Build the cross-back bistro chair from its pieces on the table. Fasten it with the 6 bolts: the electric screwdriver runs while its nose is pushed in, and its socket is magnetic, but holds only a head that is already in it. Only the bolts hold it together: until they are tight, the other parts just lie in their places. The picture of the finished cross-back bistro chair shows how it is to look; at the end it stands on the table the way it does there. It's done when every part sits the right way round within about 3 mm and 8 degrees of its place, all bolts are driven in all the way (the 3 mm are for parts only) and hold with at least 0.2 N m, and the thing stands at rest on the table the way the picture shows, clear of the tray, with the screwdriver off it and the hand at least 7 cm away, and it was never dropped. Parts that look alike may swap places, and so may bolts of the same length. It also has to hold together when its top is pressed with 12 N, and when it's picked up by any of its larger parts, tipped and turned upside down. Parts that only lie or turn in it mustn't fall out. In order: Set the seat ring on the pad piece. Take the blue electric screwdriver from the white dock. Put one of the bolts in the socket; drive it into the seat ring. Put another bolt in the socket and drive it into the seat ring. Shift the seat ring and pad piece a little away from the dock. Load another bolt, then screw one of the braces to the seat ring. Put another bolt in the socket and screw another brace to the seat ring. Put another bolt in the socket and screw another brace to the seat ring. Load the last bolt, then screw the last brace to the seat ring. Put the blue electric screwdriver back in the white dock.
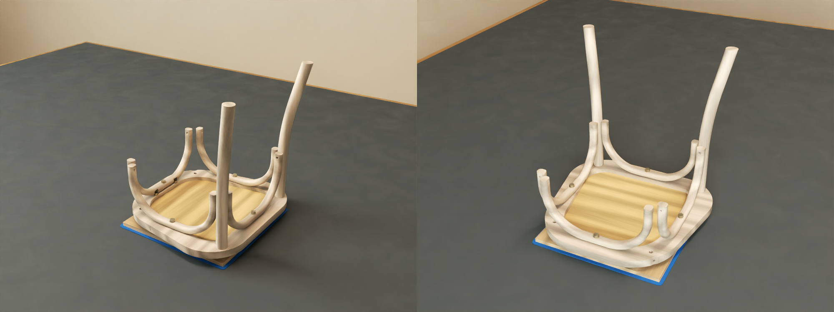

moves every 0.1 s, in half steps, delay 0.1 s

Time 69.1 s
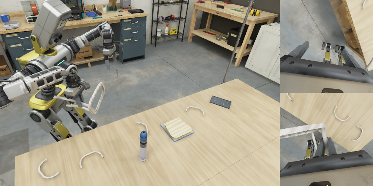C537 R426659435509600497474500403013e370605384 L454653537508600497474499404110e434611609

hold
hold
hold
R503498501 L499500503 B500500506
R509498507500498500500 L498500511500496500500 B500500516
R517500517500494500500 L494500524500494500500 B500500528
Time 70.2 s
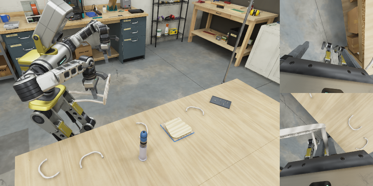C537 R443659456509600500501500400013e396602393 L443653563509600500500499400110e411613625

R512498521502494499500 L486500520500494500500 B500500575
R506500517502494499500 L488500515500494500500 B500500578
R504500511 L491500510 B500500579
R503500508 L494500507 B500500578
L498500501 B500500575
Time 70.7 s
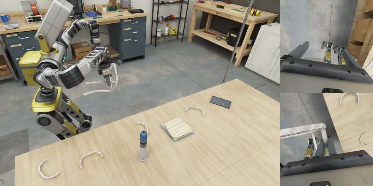C537 R456659489509600504534501406013e431601414 L420653589509600502534499406110e370616638

R499500496 L503498497 B500500571
R498498490500502500500 L508500493500502500500 B500500566
R498498484500504500500 L514500491500504500500 B500500559
R499500479500506500500 L518500491501506502500 B500500550
R501500474500508500500 L521500488501506502500 B500500539
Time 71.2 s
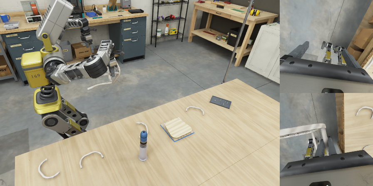C537 R457658512508600505554500416013e452601436 L400653602508600504554499416110e338615638

R502500470500508500500 L527500486500508500500 B500500529
R500500466503508501500 L531500485500510500500 B500500518
R500500464503510501500 L532500484500510500500
R500500466500510500500 L531500485500510500500
R500498472498508501500 L523498487500508500500
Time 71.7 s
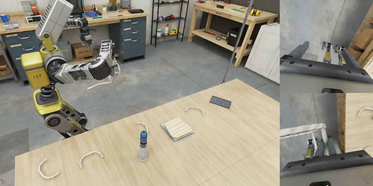C537 R457659511507600506553501415013e457604437 L401653601507600504553500415110e335613636

R499498485 L514500493
R500500494500502500500
Re495494498 L502500499
Le496494500
hold
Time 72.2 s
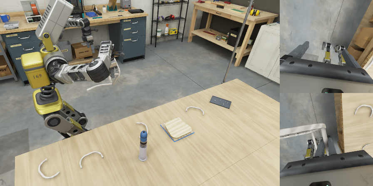C537 R458659508508600505551500414013e455605433 L403653600507600504551500414110e339612635

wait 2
L500500500
hold
B503500500
B508500500
B514500500
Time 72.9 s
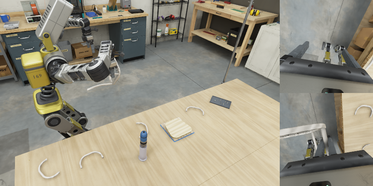C537 R458659508508600505551500414013e455605434 L404653600507600504551500414110e339611635

B519500500
B523500501
B528500501
B533500501
B538500501
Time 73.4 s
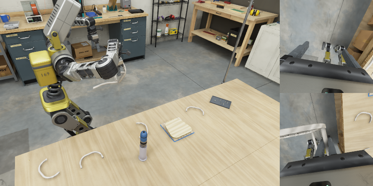C537 R469659515508600505551500414013e464605439 L414653607507600504551500414110e348611641

B542500501
B546500501
B549500501
B553500501
B557500501
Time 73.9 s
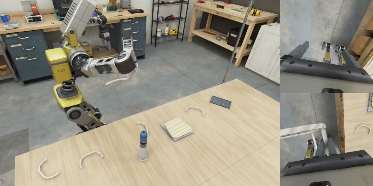C537 R490659528508600505551500414013e485605451 L435653619507600504552500414110e368611653

B560500501
B563500501
L498500501 B566500501
R501500502 B568500501
B570500502
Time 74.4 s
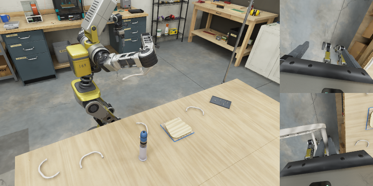C537 R519659546508600505552500414013e513605469 L463653637507600504552500415110e396611670

B572500502
B574500502
B574500501
B575500501
B575500501
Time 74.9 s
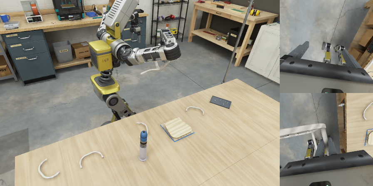C537 R553659567507600505552500415013e548604490 L497653658507600504552500415110e428611690

B575501502
B575501502
L498500501 B574500502
L500500500 B573500501
B572500501
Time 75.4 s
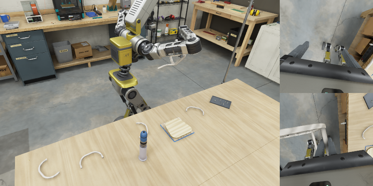C537 R587659589507600505553500415013e583604512 L531653680507600504553500415110e462611711

B570500501
B568500502
B566500502
B563500501
B560500501
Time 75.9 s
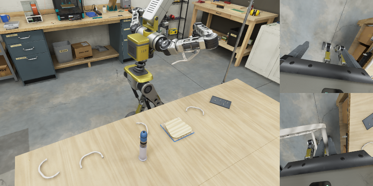C537 R619659609507600505553500415013e615604533 L562653700507600504553500416110e493611731

B556500501
B553500501
B549500501
B546500501
B541500501
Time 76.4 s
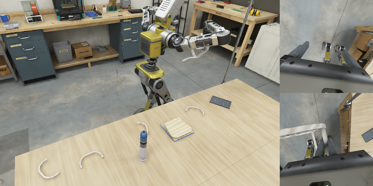C537 R643659625507600505554500416013e641604549 L586653715507600504554500416110e518611747

B537500501
B532500501
B528500500
R499498498 L502500499 B523500500
B518500500
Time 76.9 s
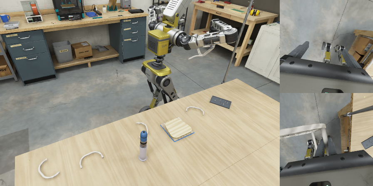C537 R659659635507600505554500416013e657604559 L601653725507600504554500416110e534611757

B512500501
B507500501
B503500499
R499500496 L501500497 B501500494
R498500490500502500500 L507500495500502500500 B500500487
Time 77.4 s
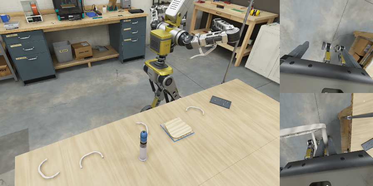C537 R663659637507600505554500416013e662605563 L606653727507600504554500416110e540611760

R500500483500506500500 L514500493500506500500 B500500478
R500500477500508500500 L521500488500508500500 B500500469
R499500473500508500500 L524500485500508500500 B500500461
R498498471500508500500 L524498483500506500500 B500500453
R496498472501506502500 L522498484500506500500 B500500446
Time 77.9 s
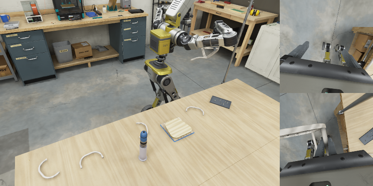C537 R661659621508600503539500408013e653607549 L620653719507600503539500408110e556610761

R495500474501506502500 L520500484500508500500 B500500439
R494500479500506500500 L518500485499508498500 B500500433
R493500481500506500500 L513500484499506498500 B500500429
R492500484500506500500 L512500485500504500500 B500500425
R493498486 L510500488500504500500 B500500421
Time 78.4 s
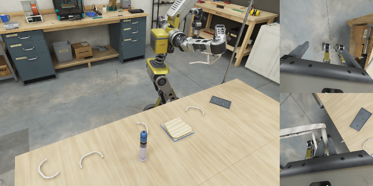C537 R652659590508600501510500400013e626610525 L642653697508600500510499400110e591608755

R494498489500504500500 L507500489500504500500 B500500419
R495500493 L504500492 B500500418
R496500495 L502500495 B500500418
B500500419
B500500421
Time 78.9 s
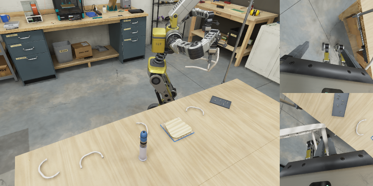C537 R633659562508600498476500403013e587612509 L658653666507600498477499403110e628608738

R501498504 L500500504 B500500423
R504500505 L498500507 B500500426
R508500505500498500500 L497498510499498498500 B500500431
R512500509500496500500 L499498513499496498500 B500500437
R514498510499494498500 L500500517500496500500 B500500444
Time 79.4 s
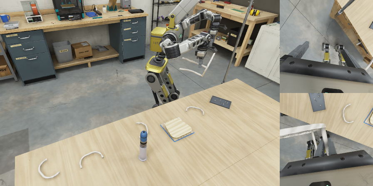C537 R611659546507600496452500412013e551611506 L662653639507600495452499412110e654608715

R517498511501494497500 L501500521500494500500 B500500450
R519498510502494499500 L499500522500494500500 B500500457
R521500510500494500500 L500500523500494500500 B500500465
R523500511500494500500 L501500525500494500500 B500500474
R526500512500492500500 L501500527500492500500 B500500483
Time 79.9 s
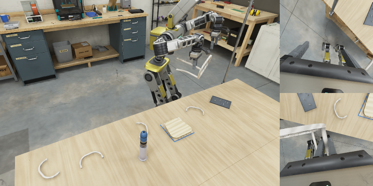C537 R601659541507600495442500418013e534609510 L662653628507600495443500418110e665609702

R526498512500492500500 L502500529500492500500 B500500492
R526500512500492500500e527482503 L502502529500492500500
R523500511501494497500 L503500525500494500500
R515498505501496497500 L502500516500496500500
R505498502
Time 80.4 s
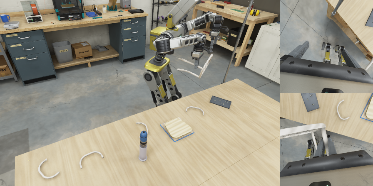C537 R605659543508600495446500416013e537605511 L663653633507600495446499416110e665611706

R503500501 L498500501
R500500500500500500500
hold
L500500500
hold
hold
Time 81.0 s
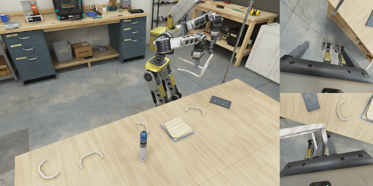C537 R606659543508600496447500416013e538605511 L663653633507600495447499415110e665612707

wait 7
R499500498
R501504485
R501512468498498501500
R504524441492488507500
R506532417483474513500
R504534411477466519500
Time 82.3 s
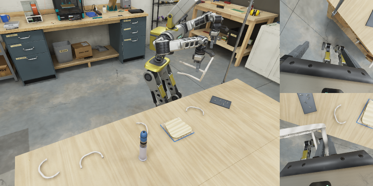C537 R606662533505600492452495412013e537607510 L663653633507600495447499415110e665612707

R500530419472462523500
R501524427471458526500e533492503
R502522435474458529500
R503518439477460530500
R503518444478462532500
